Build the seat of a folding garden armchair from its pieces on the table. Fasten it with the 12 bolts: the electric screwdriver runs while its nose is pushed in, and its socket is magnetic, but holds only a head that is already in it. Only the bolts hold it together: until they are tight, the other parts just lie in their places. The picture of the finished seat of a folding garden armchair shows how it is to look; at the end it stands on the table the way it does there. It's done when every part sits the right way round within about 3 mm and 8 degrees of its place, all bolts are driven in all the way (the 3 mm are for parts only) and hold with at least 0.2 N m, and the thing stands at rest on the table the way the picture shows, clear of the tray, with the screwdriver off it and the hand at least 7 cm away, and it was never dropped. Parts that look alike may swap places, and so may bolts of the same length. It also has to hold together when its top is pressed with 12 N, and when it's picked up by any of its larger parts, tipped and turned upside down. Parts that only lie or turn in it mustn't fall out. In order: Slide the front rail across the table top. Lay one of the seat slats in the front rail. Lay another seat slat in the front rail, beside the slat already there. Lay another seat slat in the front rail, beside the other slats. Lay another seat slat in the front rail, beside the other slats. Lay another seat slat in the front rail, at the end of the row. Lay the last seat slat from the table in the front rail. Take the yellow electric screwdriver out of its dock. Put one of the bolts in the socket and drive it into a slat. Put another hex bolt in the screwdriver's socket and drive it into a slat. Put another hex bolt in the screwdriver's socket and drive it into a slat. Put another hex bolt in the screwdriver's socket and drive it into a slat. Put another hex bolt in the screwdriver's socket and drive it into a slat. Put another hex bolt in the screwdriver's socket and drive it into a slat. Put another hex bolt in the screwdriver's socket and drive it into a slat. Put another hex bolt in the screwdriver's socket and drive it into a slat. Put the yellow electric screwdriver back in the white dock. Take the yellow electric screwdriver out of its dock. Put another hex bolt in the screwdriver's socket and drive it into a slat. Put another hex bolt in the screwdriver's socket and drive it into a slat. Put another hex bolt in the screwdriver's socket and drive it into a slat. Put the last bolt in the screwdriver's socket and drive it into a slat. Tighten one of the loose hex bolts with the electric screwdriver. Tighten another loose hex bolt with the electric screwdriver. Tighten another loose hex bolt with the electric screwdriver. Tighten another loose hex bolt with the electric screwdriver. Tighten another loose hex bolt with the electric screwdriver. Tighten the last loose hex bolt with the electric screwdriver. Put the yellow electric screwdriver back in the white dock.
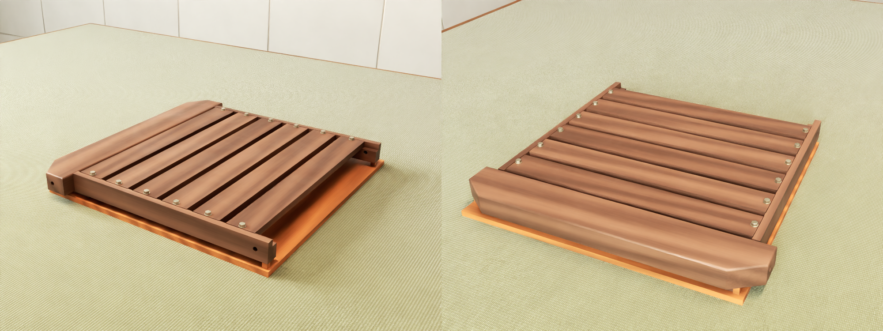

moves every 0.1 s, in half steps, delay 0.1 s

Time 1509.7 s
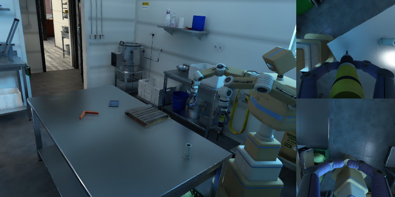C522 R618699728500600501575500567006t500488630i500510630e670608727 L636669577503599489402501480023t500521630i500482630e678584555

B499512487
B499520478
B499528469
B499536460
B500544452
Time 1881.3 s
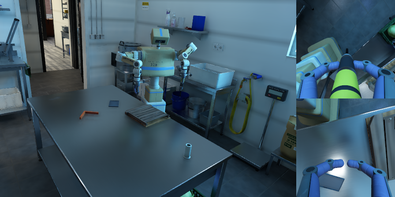C522 R484692761500600499538499408006t500488630i500511630e441606788 L599670783499600500491500400023t500522630i500481630e620579834

B503503470
B504504463
R502496503 B505504455
B506505448
B507506442
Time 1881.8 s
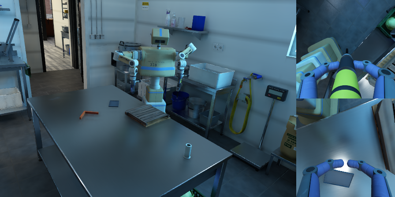C522 R474692766500600499529499404006t500488630i500511630e433606798 L591670776499600500481500402023t500522630i500481630e615579823

B507506437
B507506432
B508507426
B509508421
B509508419
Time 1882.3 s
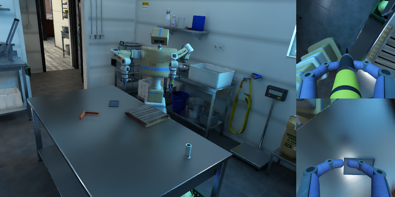C522 R451692781500600499504499400006t500488630i500511630e420606821 L567670762500600500457500410023t500522630i500481630e603579802

B510507417
B510507416
B510508414
B510508413
L504496502 B510508414
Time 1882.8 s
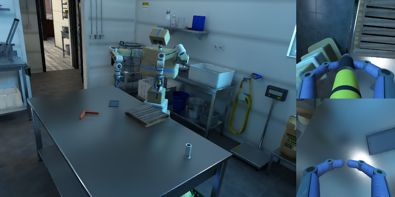C522 R430692807500600499473499404006t500488630i500511630e412606855 L534670754500600501432500427023t500522630i500482630e581579781

B510508413
B510508415
B509508418
B508507422
B508507425
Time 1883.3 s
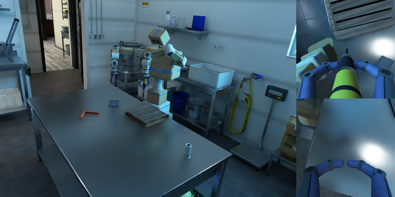C522 R418692835500600499448499415006t500488630i500511630e415606889 L504670755500600501414500449023t500522630i500482630e554579768

B508507431
B508506436
B507505441
B506505448
B505505454
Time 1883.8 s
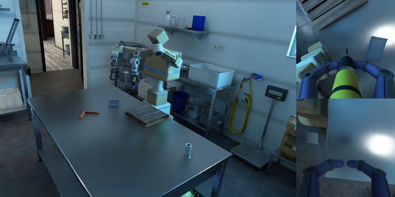C522 R414692865500600499427499432006t500488630i500511630e424606915 L475670765500600501403500474023t500522630i500482630e529579763

B504504462
B503503469
B502502476
B502502484
B501501492
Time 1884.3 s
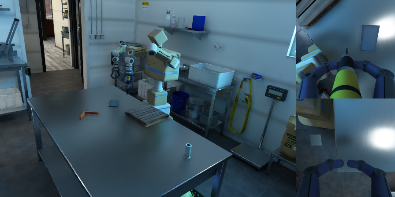C522 R416692879499600499419499442006t500488630i500511630e432606928 L463670772500600501401500486023t500522630i500482630e516579763

B499503497
B496508496
B493516492
B490524489
B487532485
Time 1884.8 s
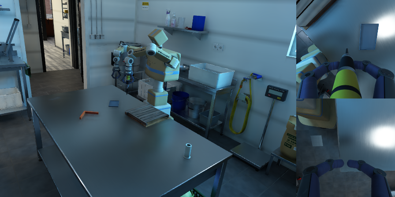C522 R419692881500600499417499445006t500488630i500511630e437606928 L463670772500600501401500490023t500522630i500482630e517579761

B484539482
B481546478
B479551476
B477556473
B476560471
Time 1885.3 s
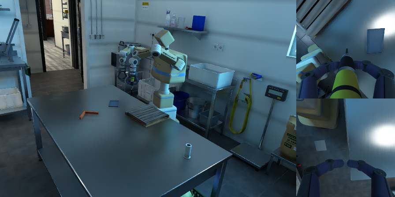C522 R439692874499600499413499451006t500488630i500511630e460606920 L475670763500600501400500497023t500522630i500482630e528579749

B475563470
B474566469
B473566469
B473567468
B474566469
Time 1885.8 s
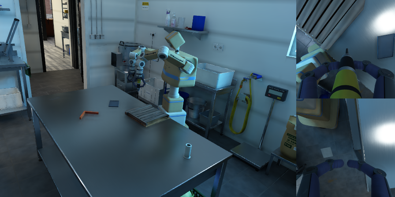C522 R468691862499600500408499460006t500488630i500511630e494606906 L492670748500600501400500508023t500522630i500482630e543579728

B475563470
B476559472
B477556473
B479551476
B482544479
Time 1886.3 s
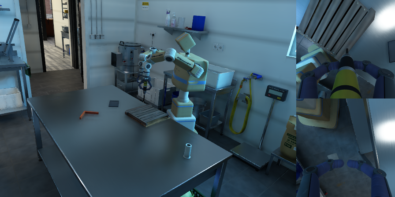C522 R496692848499600500404499471006t500488630i500511630e526606889 L507670731500600501402500518023t500522630i500482630e555579707

B485538482
B488530486
B490523489
B494515493
hold
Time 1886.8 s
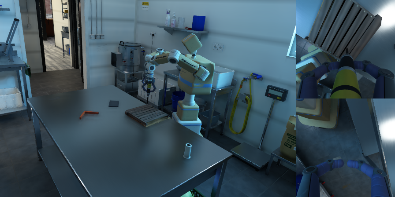C522 R511691838499600500403499476006t500488630i500511630e543606877 L515670721500600501403500524023t500522630i500482630e561579694

hold
hold
hold
hold
hold
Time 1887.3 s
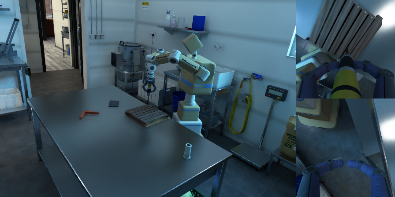C522 R512692837499600500403499477006t500488630i500511630e545606876 L515670720500600501403500525023t500522630i500482630e562579692

hold
hold
hold
hold
hold
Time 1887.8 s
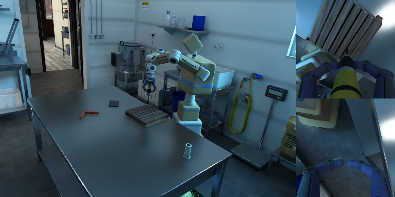C522 R512692837499600500403499477006t500488630i500511630e545606876 L515670720500600501403500525023t500522630i500482630e562579692

hold
hold
hold
hold
hold
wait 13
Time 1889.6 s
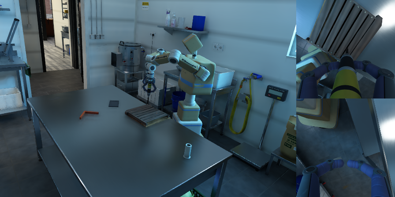C522 R512692837499600500403499477006t500488630i500511630e545606876 L515670720500600501403500525023t500522630i500482630e562579692

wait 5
L501496487
L500498467e495512482
L497498440
L497500417499500498500e499518453
L496500401i500529479
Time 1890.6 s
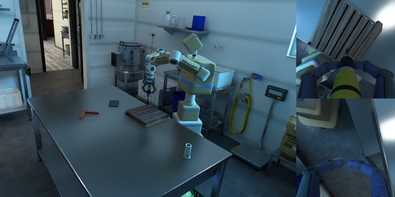C522 R512692837499600500403499477006t500488630i500511630e545606876 L514670714500600501403500525023t500522630i500482630e562580687

L496502393497500499500e502524451
L492500391497500499500
L491500392e500526467
L491498392497500499500
L493500393
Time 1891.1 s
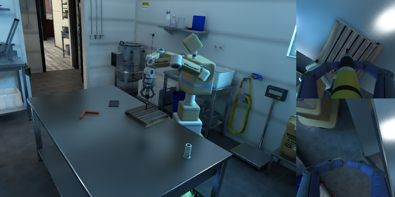C522 R512691837499600500403499477006t500488630i500511630e545606876 L511671684502600499403502525023t500522630i500482630e563585674

L494498394497500499500
L496498405497500499500
L498502426497500499500e484534505
L499514453
L503518482
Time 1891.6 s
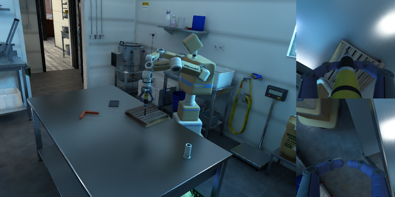C522 R512691837499600500403499477006t500488630i500511630e545606876 L509672660503600498403503525023t500522630i500482630e563590670

L504512495
L506504501
L506504501
L506504501
L506504501
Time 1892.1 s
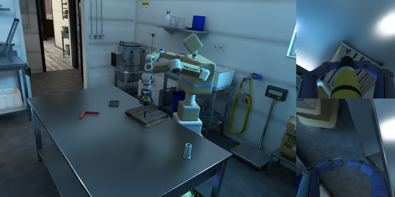C522 R512691837499600500403499477006t500488630i500511630e545606876 L509676659503600498403504525023t500522630i500482630e562593670

L504502502
hold
hold
hold
hold
hold
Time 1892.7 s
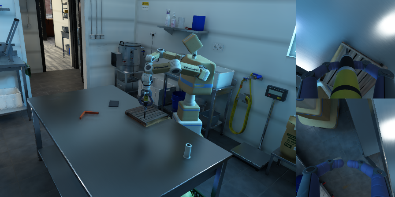C522 R512691837499600500403499477006t500488630i500511630e545606876 L509677659503600498403504525023t500522630i500482630e562594670

hold
hold
hold
hold
hold
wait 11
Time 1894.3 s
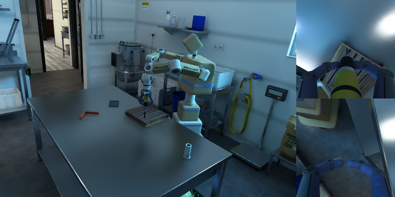C522 R512691837499600500403499477006t500488630i500511630e545606876 L509677659503600498403503525023t500522630i500482630e562594670

hold
hold
hold
hold
hold
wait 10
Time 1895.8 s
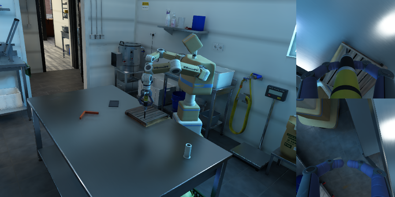C522 R512691837499600500403499477006t500488630i500511630e545606876 L509677659503600498403503525023t500522630i500482630e562594670

hold
hold
hold
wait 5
L507500500
L507506500
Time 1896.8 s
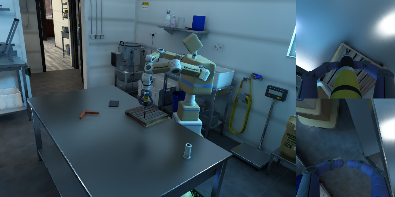C522 R512691837499600500403499477006t500488630i500511630e545606876 L509677659503600498403503525023t500522630i500482630e562594670

L508508502
L507506503
L507504503e493518504
L507504503
L506504501
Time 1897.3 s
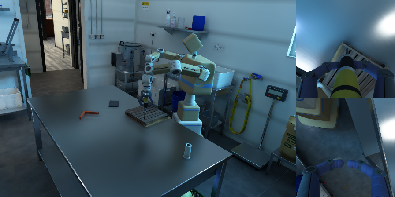C522 R512691837499600500403499477006t500488630i500511630e545606876 L509679659503600498403503525023t500522630i500482630e562595668

hold
L506498501
hold
L504498500
hold
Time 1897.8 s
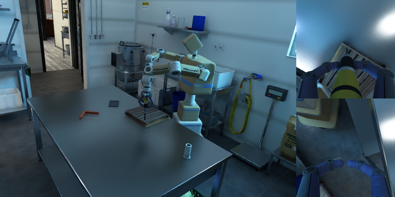C522 R512691837499600500403499477006t500488630i500511630e545606876 L509681659503600498403504525023t500522630i500482630e562597668

hold
L508496502
L508496505
L505498504
L501498502
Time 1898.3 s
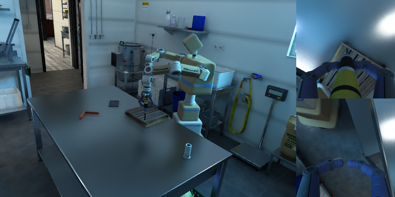C522 R512691837499600500403499477006t500488630i500511630e545606876 L509681659503600498403503525023t500521630i500482630e562597668

L502498499
L503498498
L506498498
L507498500
L508498502
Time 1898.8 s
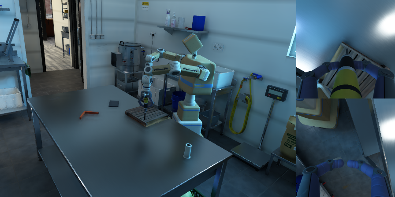C522 R512691837499600500403499477006t500488630i500511630e545606876 L509681659503600498403504525023t500521630i500482630e561597669

hold
L504498500
hold
hold
hold
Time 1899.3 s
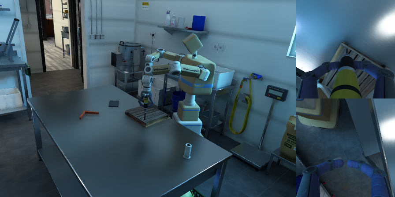C522 R512691837499600500403499477006t500488630i500511630e545606876 L509681659503600498403503525023t500521630i500482630e562597668

hold
hold
hold
hold
hold
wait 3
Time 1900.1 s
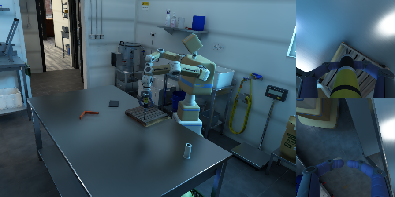C522 R512691837499600500403499477006t500488630i500511630e545606876 L509681659503600498403503525023t500521630i500482630e562597668

hold
hold
hold
hold
hold
